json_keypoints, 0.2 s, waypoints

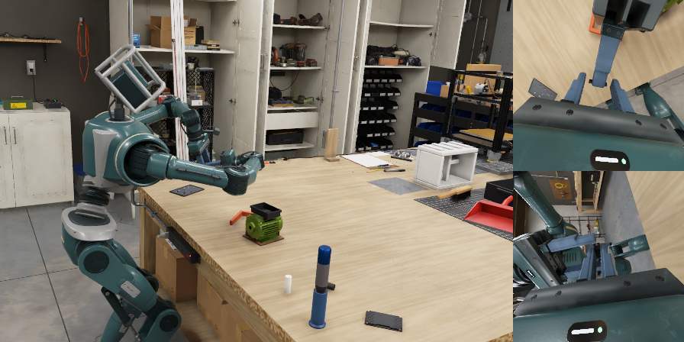R 385 -5 228, -67 71 -24, 34 0 -94, 10. L 376 1 236, 34 0 -94, -67 -70 -24, 45. Base. Camera -435 -1807 795, 48 83 -28, 87 -49 6
{"right": {"points": [464.7, -89.7, 257.0, 379.8, -4.8, 242.4, 389.8, -4.8, 214.5]}, "left": {"points": [335.0, 0.8, 348.6, 353.8, -22.0, 227.7, 397.4, 24.1, 243.5]}, "base": [0.0, 0.0, 0.000]}

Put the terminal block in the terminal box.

{"right": {"points": [464.7, -89.7, 257.0, 380.3, -4.8, 241.1, 389.3, -4.8, 215.8]}, "left": {"points": [329.9, 1.1, 362.5, 348.8, -21.5, 241.7, 392.4, 24.5, 257.6]}, "base": [-0.1, 0.1, 0.000]}
